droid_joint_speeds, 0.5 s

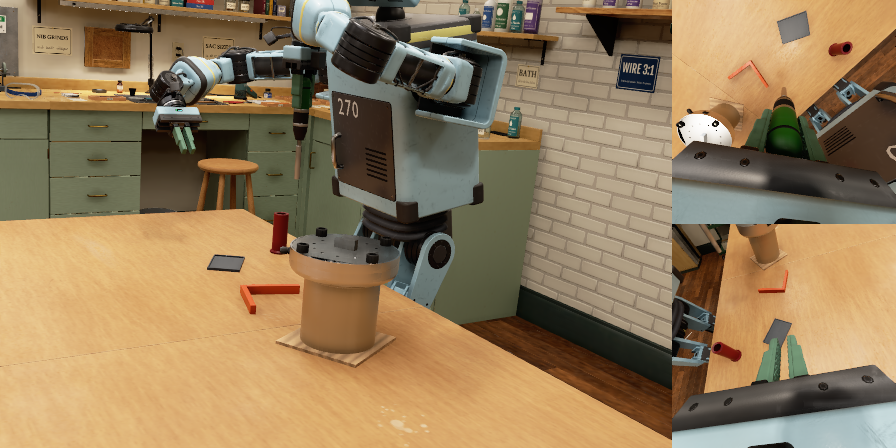R joints 87 69 -89 100 -47 58 -77, 430 -253 261, -1 77 -64, 100 2 0, 11. L joints 108 22 -72 122 -72 104 -137, 287 59 415, 0 1 -100, -87 -49 0, 35. Torso joints 506. Base. Camera 1146 1590 572, -52 -82 -24, -85 52 8

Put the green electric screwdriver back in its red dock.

[0.00, 0.00, 0.00, 0.00, 0.00, 0.00, 0.00, 0.90, 0.00, 0.00, 0.00, 0.00, 0.00, 0.00, 0.00, 0.77, 0.000, 0.000, -0.099, 0.000]
